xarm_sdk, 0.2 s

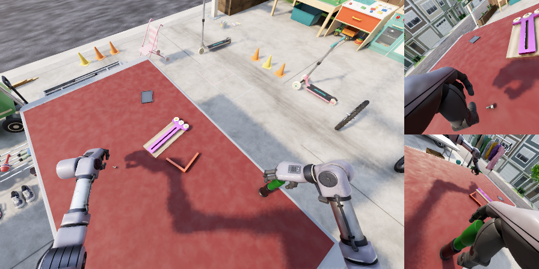R 425 -311 935, -1 4 -100, 37 93 3, 72, tips 15 3 124, 24 90 125, 5 90 125, -11 40 66, -27 38 59. L 563 491 829, 0 -1 -100, -99 -12 0, 5, tips 15 -32 108, 22 -61 110, 5 -44 74, -11 -40 66, -27 -38 60. Base. Head 0 58. Camera 229 0 1627, 53 0 -85, 0 -100 0
right.set_servo_cartesian([424.8, -310.5, 934.6, 178.4, -1.4, 158.4])
right.set_gripper_position(639)
right.move_thumb(15.0, 3.1, 124.3)
right.move_index(24.4, 90.1, 125.5)
right.move_middle(5.0, 90.3, 125.3)
right.move_ring(-11.3, 40.3, 65.7)
right.move_little(-27.1, 37.8, 59.4)
left.set_servo_cartesian([562.7, 490.7, 828.5, -179.9, -0.3, -82.9])
left.set_gripper_position(45)
left.move_thumb(15.4, -32.1, 108.3)
left.move_index(22.1, -60.8, 109.5)
left.move_middle(5.0, -43.6, 74.3)
left.move_ring(-11.3, -39.9, 66.2)
left.move_little(-27.1, -37.9, 59.7)
base.move(0.0, 0.0, 0.0)
head.move(-0.1, 58.0)

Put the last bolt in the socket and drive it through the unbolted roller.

right.set_servo_cartesian([424.7, -311.5, 959.6, 178.4, -1.5, 158.5])
right.set_gripper_position(642)
right.move_thumb(15.1, 2.9, 124.3)
right.move_index(24.5, 90.3, 125.5)
right.move_middle(5.0, 90.5, 125.4)
right.move_ring(-11.4, 40.3, 65.8)
left.set_servo_cartesian([562.8, 490.5, 828.5, -179.9, -0.3, -82.9])
left.set_gripper_position(48)
left.move_thumb(15.5, -32.0, 108.2)
left.move_index(22.0, -60.9, 109.6)
left.move_middle(5.0, -43.6, 74.4)
left.move_ring(-11.3, -39.9, 66.3)
left.move_little(-27.1, -37.9, 59.8)
base.move(0.1, -0.1, 0.0)
head.move(0.1, 58.0)
